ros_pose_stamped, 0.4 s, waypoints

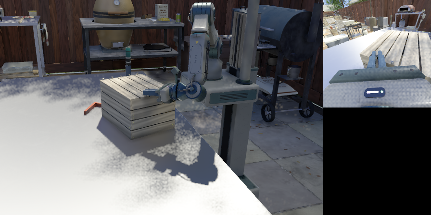R 501 310 209, 70 -70 -18, -71 -71 1, 6. Base. Camera 855 1555 662, -30 -88 -37, -95 31 2
pose: {position: {x: 0.5011, y: 0.3099, z: 0.2090}, orientation: {x: 0.710, y: -0.289, z: 0.591, w: 0.250}}
gripper: {position: 0.0060}
base: {forward: 0.0000, left: 0.0000, turn_left: 0.000}

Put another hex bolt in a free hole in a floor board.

pose: {position: {x: 0.5010, y: 0.3101, z: 0.2071}, orientation: {x: 0.712, y: -0.283, z: 0.593, w: 0.246}}
gripper: {position: 0.0002}
base: {forward: 0.0000, left: 0.0000, turn_left: -0.001}
